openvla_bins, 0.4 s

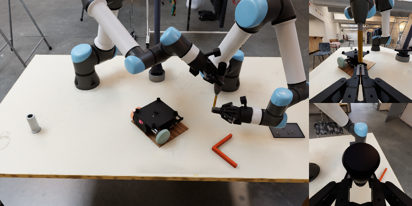R 269 -99 1095, 76 58 29, -20 63 -75, 33. L 290 34 1204, -98 -15 12, 19 -63 75, 1. Camera 937, 0 -76 -65

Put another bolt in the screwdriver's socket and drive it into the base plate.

129 131 131 128 128 128 69 128 128 128 128 128 128 0
